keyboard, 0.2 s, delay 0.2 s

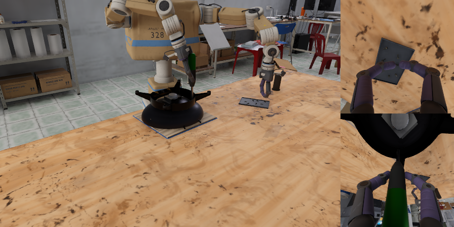R 96 345 1084, 38 92 -4, 13 -1 99, 26, tips 0 -21 145, 0 21 146. L 479 496 1226, 1 100 -1, -2 -1 -100, 6, tips 0 12 130, 0 -11 130. Base. Camera 542, 0 43 90, 100 0 0

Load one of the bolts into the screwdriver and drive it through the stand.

R> r3 x14 thumb 0 -11 7 index 0 15 11
